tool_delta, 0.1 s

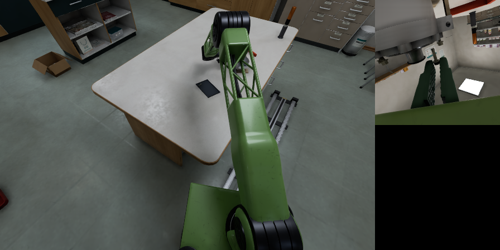R 371 624 1076, 95 14 27, -27 0 96, 10. Base. Head 10 55. Camera 724, 0 82 57, 100 0 0

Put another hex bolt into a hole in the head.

R502501501500500500490 B500500500
